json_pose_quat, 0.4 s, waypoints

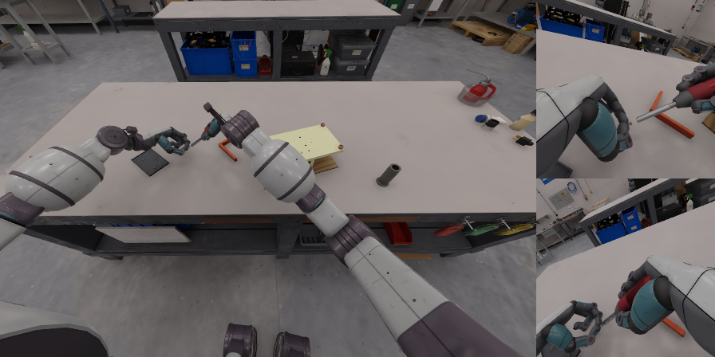R 732 320 137, 1 79 -62, 99 -10 -11, 23, tips 22 35 153, 34 79 155, 9 79 154. L 721 432 47, 5 -73 -69, -99 -11 4, 0, tips 24 -49 133, 28 -65 135, 9 -55 83. Base. Head 8 54. Camera 216 11 600, 58 8 -81, 14 -99 0
{"right": {"position": [0.732, 0.320, 0.137], "rotation": [0.328, -0.682, -0.587, -0.289], "gripper": 0.023, "thumb": [0.022, 0.035, 0.153], "index": [0.034, 0.079, 0.155], "middle": [0.009, 0.079, 0.154]}, "left": {"position": [0.721, 0.432, 0.047], "rotation": [0.279, 0.691, -0.605, 0.282], "gripper": 0.000, "thumb": [0.024, -0.049, 0.133], "index": [0.028, -0.065, 0.135], "middle": [0.009, -0.055, 0.083]}, "base": [0.000, 0.000, 0.000], "head": [0.140, 0.942]}

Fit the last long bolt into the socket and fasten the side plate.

{"right": {"position": [0.732, 0.319, 0.138], "gripper": 0.009, "thumb": [0.026, 0.062, 0.144], "index": [0.031, 0.063, 0.150], "middle": [0.009, 0.070, 0.150]}, "left": {"position": [0.723, 0.422, 0.055], "rotation": [0.278, 0.691, -0.604, 0.282], "thumb": [0.025, -0.056, 0.130], "index": [0.029, -0.060, 0.133], "middle": [0.009, -0.055, 0.078]}, "head": [0.138, 0.942]}
